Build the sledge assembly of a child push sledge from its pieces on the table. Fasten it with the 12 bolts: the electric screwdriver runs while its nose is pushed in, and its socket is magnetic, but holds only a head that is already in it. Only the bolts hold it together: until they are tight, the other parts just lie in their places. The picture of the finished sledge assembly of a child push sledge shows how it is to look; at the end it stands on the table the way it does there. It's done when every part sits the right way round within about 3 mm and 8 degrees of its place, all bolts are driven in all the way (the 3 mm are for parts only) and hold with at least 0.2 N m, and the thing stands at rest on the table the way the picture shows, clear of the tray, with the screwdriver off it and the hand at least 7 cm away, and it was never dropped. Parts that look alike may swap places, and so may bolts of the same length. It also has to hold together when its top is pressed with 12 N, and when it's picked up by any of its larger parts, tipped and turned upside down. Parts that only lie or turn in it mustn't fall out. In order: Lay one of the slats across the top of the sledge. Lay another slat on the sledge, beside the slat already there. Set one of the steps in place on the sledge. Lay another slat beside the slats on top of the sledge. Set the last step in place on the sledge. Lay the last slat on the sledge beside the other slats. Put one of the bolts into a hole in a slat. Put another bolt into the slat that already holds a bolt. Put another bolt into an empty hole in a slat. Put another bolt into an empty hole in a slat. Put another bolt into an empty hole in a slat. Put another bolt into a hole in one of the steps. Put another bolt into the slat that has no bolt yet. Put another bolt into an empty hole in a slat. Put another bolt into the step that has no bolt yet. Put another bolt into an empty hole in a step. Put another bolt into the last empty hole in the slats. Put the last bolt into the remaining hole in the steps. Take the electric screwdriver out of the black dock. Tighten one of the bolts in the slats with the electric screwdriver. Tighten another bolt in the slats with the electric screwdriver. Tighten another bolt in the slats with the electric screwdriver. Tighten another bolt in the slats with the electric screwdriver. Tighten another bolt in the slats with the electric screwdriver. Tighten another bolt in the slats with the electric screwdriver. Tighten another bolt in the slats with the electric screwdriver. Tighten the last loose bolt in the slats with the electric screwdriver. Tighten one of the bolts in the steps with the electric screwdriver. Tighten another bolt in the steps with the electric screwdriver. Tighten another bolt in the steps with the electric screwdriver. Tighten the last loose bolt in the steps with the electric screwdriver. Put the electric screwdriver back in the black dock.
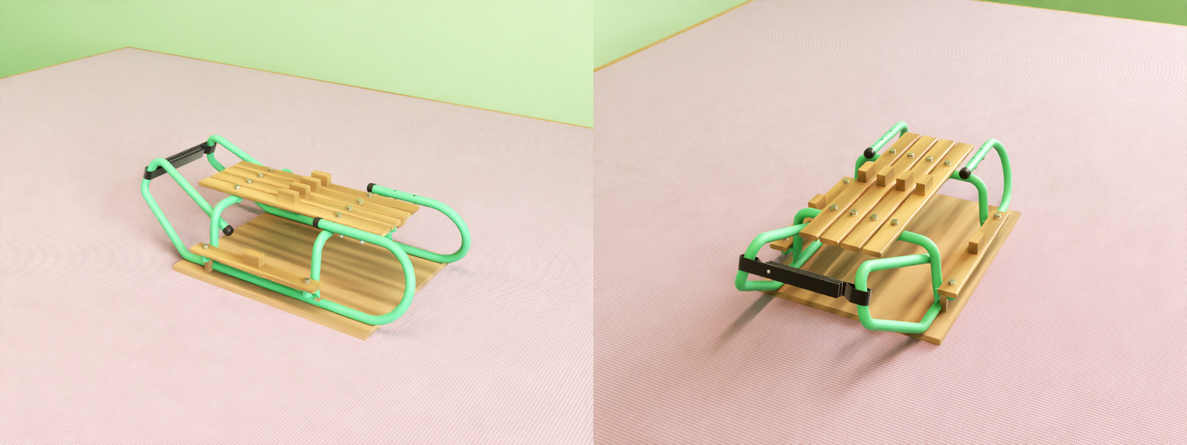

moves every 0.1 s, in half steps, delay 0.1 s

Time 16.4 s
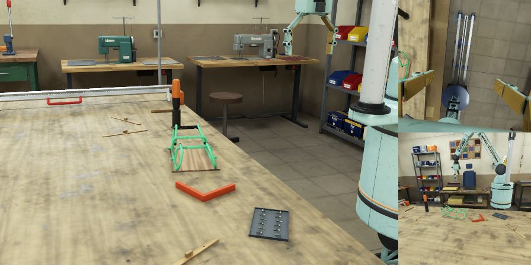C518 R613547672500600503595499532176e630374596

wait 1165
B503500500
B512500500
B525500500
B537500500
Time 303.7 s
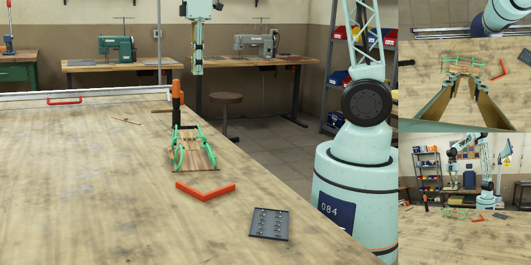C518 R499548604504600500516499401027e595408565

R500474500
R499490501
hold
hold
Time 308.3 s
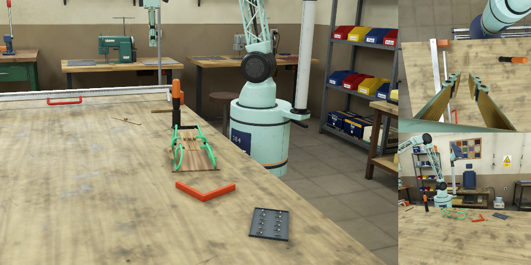C518 R443545777505600499515498401027e539408737

hold
hold
hold
hold
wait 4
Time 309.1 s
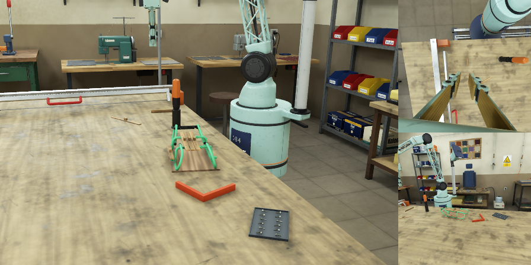C518 R443545776505600499515499401027e539408736

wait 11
R500506500500496500500
R503514500500492500500
R504526501500484500500
R507536504500474500504
R509546505500468500500
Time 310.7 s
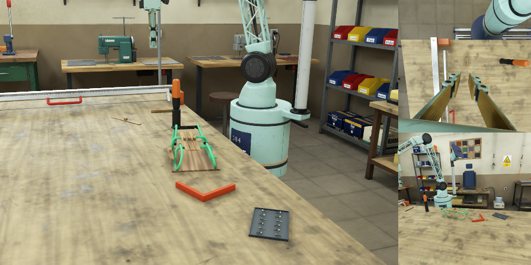C518 R444549776505600500524498403027e537409738

R510552504500466500500
R510552501501464501500
R510552501501464501500
R511552502500464500500
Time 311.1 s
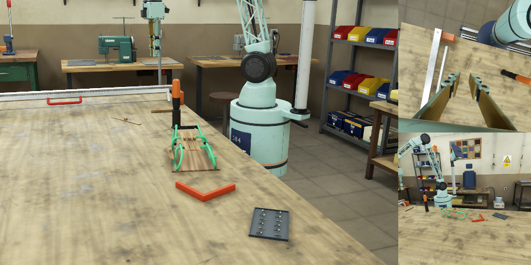C518 R446560777505600501549498413031e533410740

R510554504500464500500
R511556502500464503503
R511554502500464503500
R511554502500464500500
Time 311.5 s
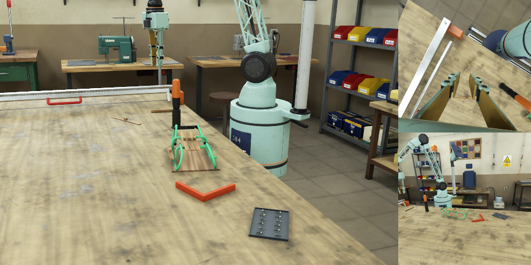C518 R448573778504600501571498430031e528412743

R510552504500464500495
R510554504501464501500
R511554502501464501500
R510554501501464501500
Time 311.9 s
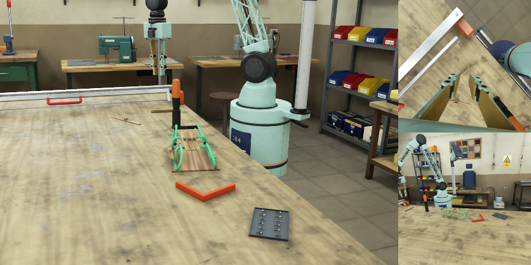C518 R450583778504600502586497449030e522414746

R510554504500464500500
R512552505500464500500
R512552505501464501500
R511552502501464501504
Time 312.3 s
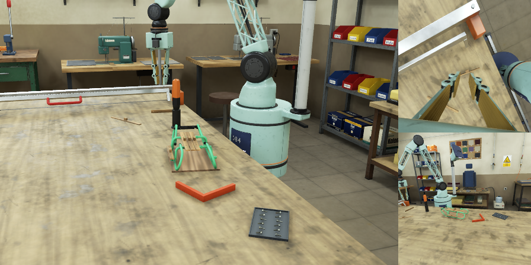C518 R453597779503600502598497479030e513418751

R511552502500464500500
R510552504500466500500
R509550502501468501497
R507546501501472501500
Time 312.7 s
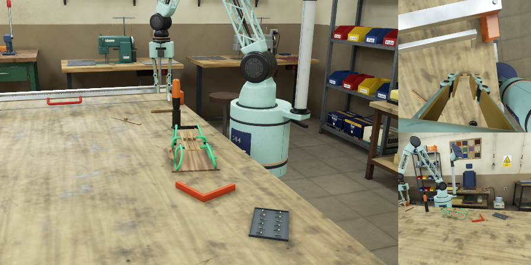C518 R455607780502600502600498503033e507421755

R509542502500478500500
R506532503500486500500
R503524500501494501500
R501512499501498501500
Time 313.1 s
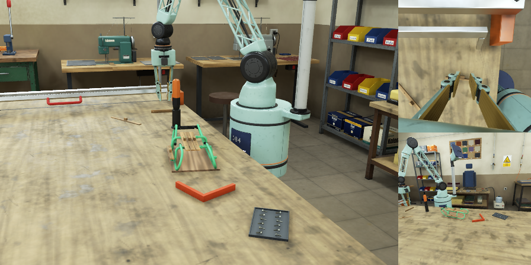C518 R457617780502600503598498521032e499426760

hold
hold
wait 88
R500502500500500500503
R497510500
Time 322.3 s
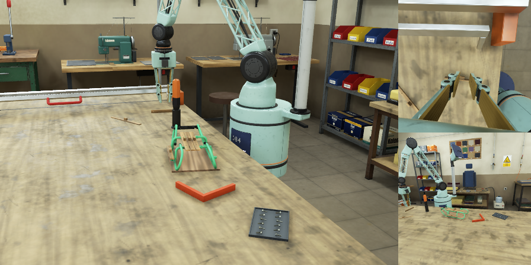C518 R457618780501600503598498521032e498426760

R493524502500498500504
R492534500
R494538500
R498530496
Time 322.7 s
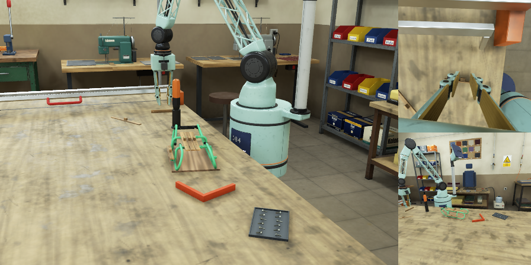C518 R455623780502600503598498522036e492430763

R501518490
R503506484
R503502481
R503500481
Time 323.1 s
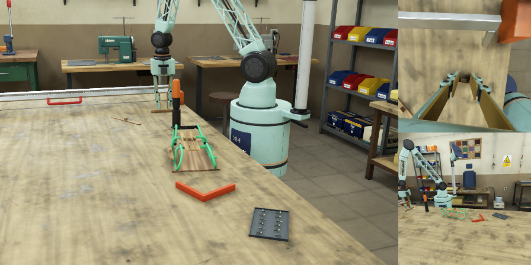C518 R456627778501600503598498522036e490432762

R505500480499500501503
R503496481499500501503
R503488484500500500496
R501484490
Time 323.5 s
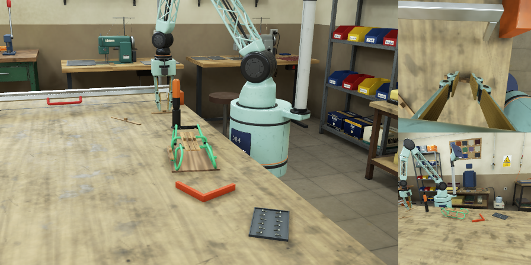C518 R456627774501600503598499522039e490431760

R500484497
R499490501
hold
hold
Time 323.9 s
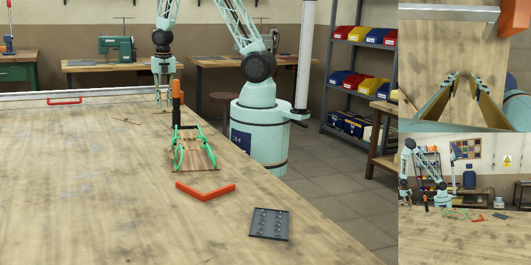C518 R457623773501600503598498522032e493429758

hold
hold
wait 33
R500506497
R500518494
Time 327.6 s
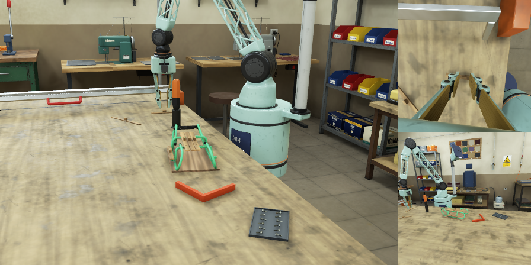C518 R456624773501600503598498522032e492429758

R500524494
R500522497
R501514499499500501478
hold
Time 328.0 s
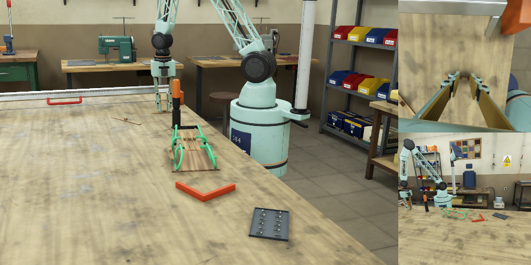C518 R456628772501600503598498522032e488432760

hold
hold
hold
hold
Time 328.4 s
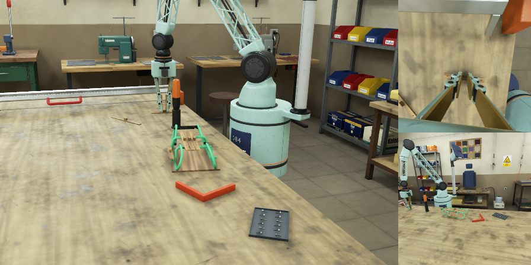C518 R457628772501600503598499522017e488432760

R500500500500500500493
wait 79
R499492499
R499476499
R499460489500492500500
R497452473500482500500
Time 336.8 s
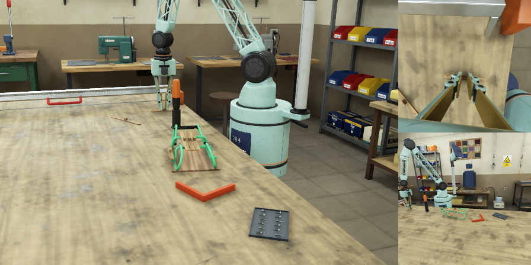C518 R456624771500600503597499524017e492429757

R495456458500472497500
R493466451499466499500
R491476447499464499500
R494480446497464500500
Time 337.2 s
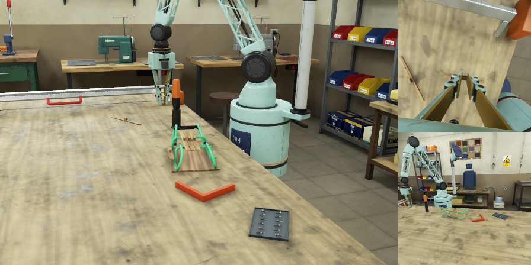C518 R455616761500600504589498546017e498423747

R494482444497464500500
R493482445497464500500
R493482445496464499500
R493482448496464499500
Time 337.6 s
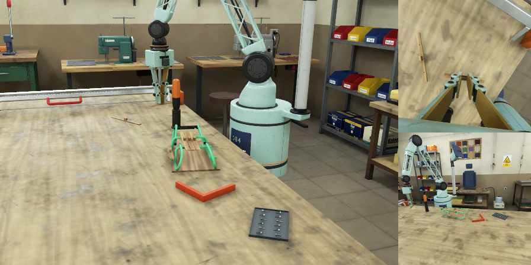C518 R454612749499600504573498569017e501421739

R494480446497464500500
R491480444497464500500
R493482442496464499500
R493482445496464499500
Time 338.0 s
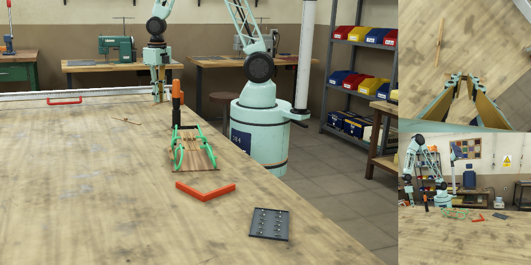C518 R452607737499600503551498586017e505419731

R493480448497464500500
R491480447497464500500
R491482447496464499500
R490482445496464499500
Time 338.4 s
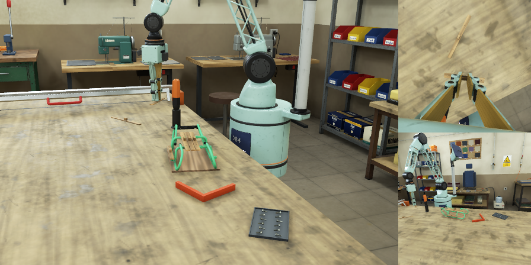C518 R450603726498600503525498597017e509417725

R493482445496462499500
R493482445497464500500
R491482444497464500500
R491480444497464500500
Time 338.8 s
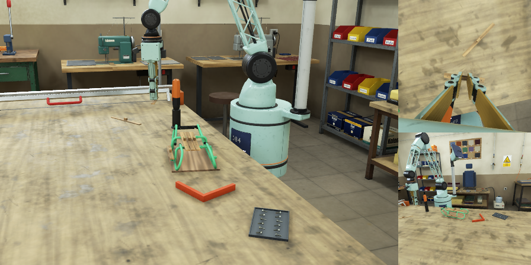C518 R449599714498600502497498600017e512416719

R491480444496464499500
R494480444496464499500
R494482444496464499500
R496482445497464500500
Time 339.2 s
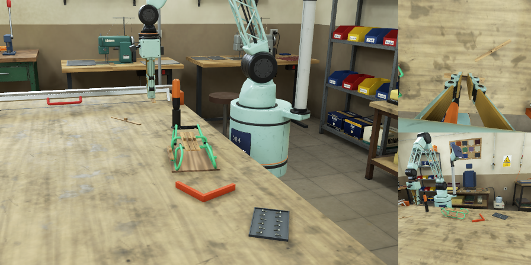C518 R447594702498600501470498595017e515415713

R496482445497464500500
R498484445496464499500
R503486446496464499500
R504488450497464500500
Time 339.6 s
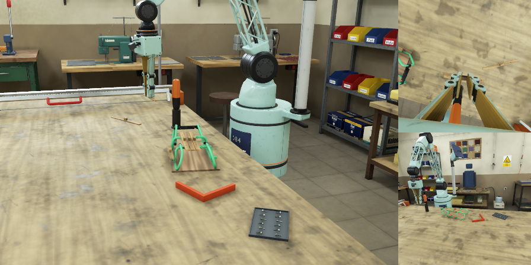C518 R447591690498600500445499583017e517414709

R506490452497464500500
R506492452497464497500
R507492453497464497500
R513494455499464499500
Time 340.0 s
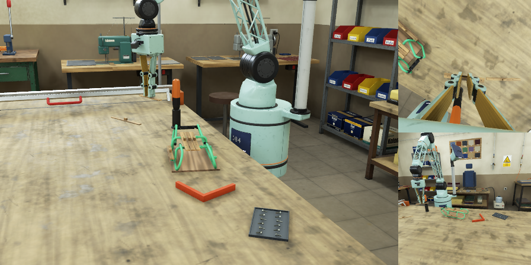C518 R448588679499600500424499565017e519414705

R517496457497464500500
R517496457497464500500
R517498457497464497500
R522500458497464497500
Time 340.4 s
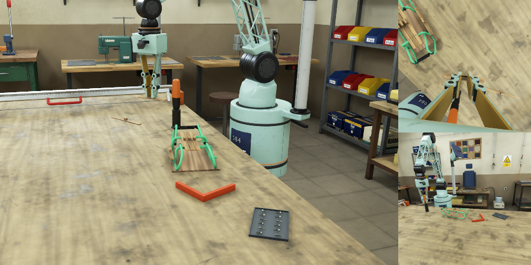C518 R452588670499600499409499541017e521414701

R526502459499464499500
R530502460497464500500
R530506460497464500500
R532508461497464497500
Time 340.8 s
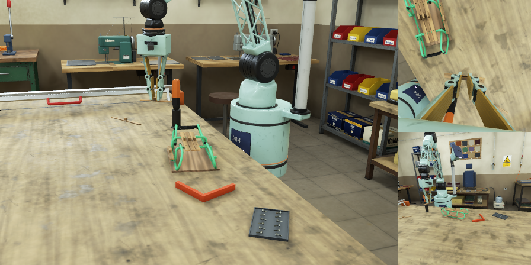C518 R458588661499600499401499514017e524414697

R535508461497464497500
R536510463497464497500
R538510464499464499500
R538510464499464499500
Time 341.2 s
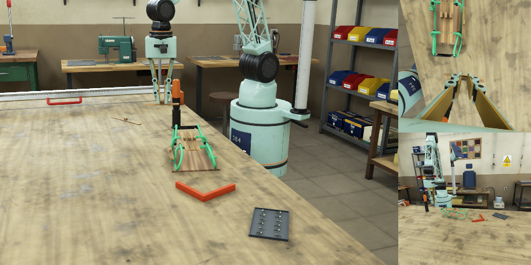C518 R466590653500600499401500486017e526414693

R539510465497464497500
R536512465497464497500
R538512464497464497500
R539512465499464499500
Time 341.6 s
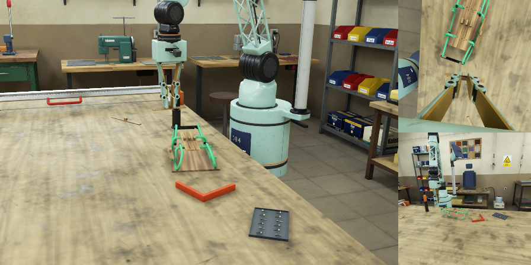C518 R474593645501600499409500459017e529414689

R539510465499464499500
R541510464497464497500
R541510464497464497500
R538510464497464497500
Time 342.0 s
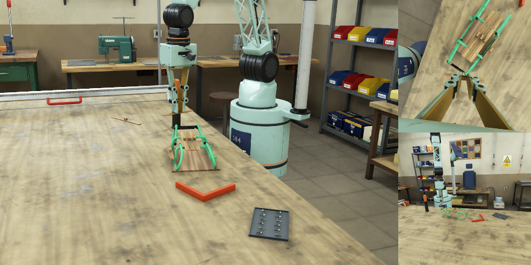C518 R483595637501600499424500436017e531414684

R538510464498464496500
R539510465498464496500
R539510465499464499500
R539510465499464499500
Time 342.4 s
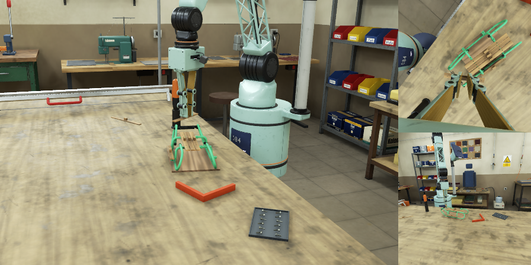C518 R491597630502600500444501417017e534415679

R539510462497464497500
R539510462497464497500
R538510464497464497500
R538512464497464497500
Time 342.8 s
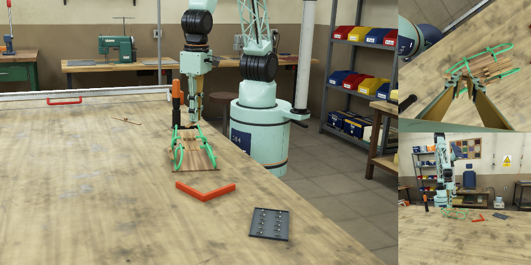C518 R500600622502600500469501405017e536416674

R538512464498464496500
R538510464499464499500
R538510464499464499500
R541512464497464497500
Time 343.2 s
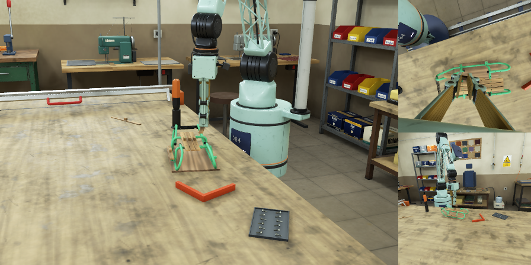C518 R507602615502600501494501400017e538418669

R535526467498470496500
R526546475497476497500
R515558484497484497500
R507556493
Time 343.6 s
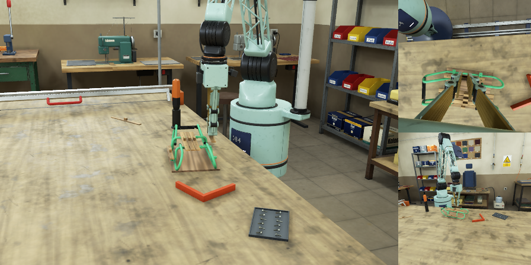C518 R514611608503600502516501401017e538423657

R501546499
R499530501
R499514501
hold
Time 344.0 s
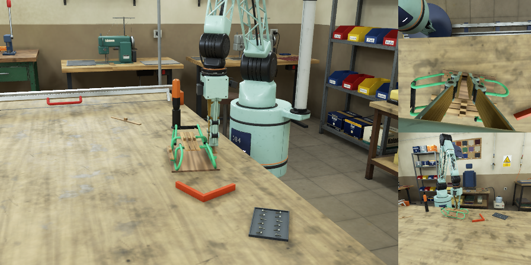C518 R514618608504600500516500401017e535426651

hold
hold
hold
hold
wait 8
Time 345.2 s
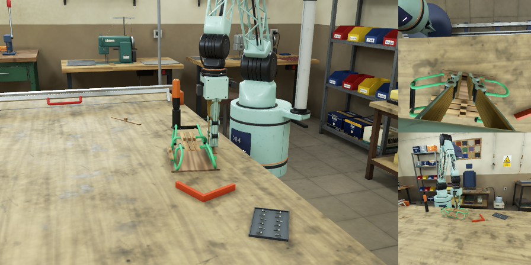C518 R514618608504600501516500401017e535426651

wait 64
R501502499
R501506496
R503512494
R504514493
R503512494
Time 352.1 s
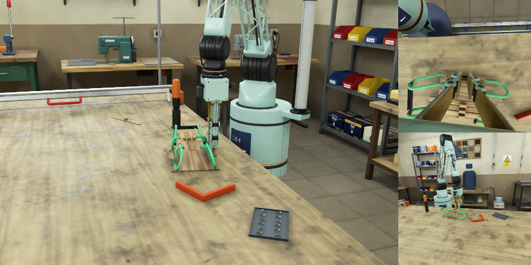C518 R515620607504600501516500401017e534428648

R503508497
R501506499
hold
hold
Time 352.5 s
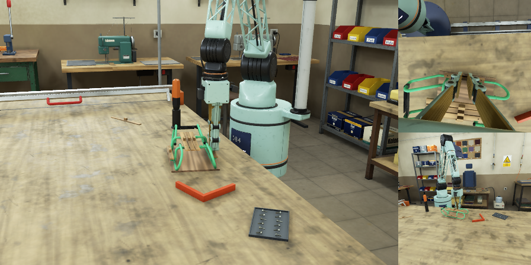C518 R515622607504600500516500401017e534428647

hold
hold
hold
hold
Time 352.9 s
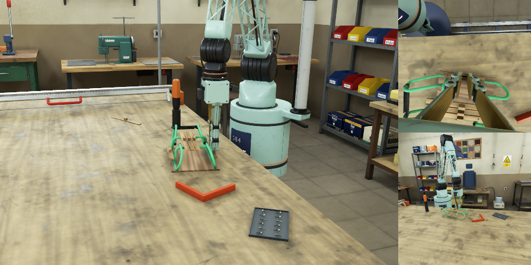C518 R515622607504600500516500401017e534428647

hold
hold
hold
hold
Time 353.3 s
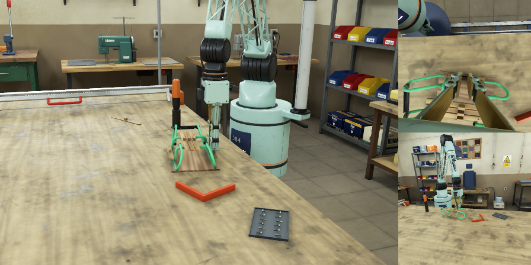C518 R515622606504600500516500401017e534428647

hold
hold
hold
hold
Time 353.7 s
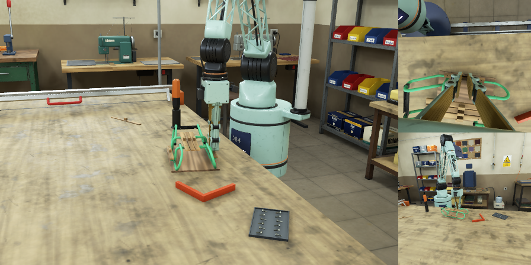C518 R515622606504600500516500401017e534428647

hold
hold
hold
hold
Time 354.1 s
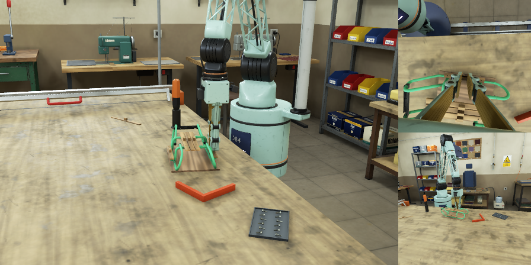C518 R515622606504600500516500401017e534428647

hold
hold
hold
hold
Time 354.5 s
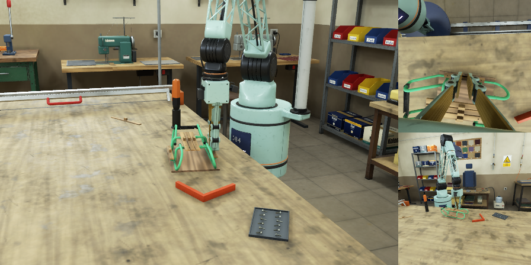C518 R515622606504600500516500401017e534428647

hold
hold
hold
hold
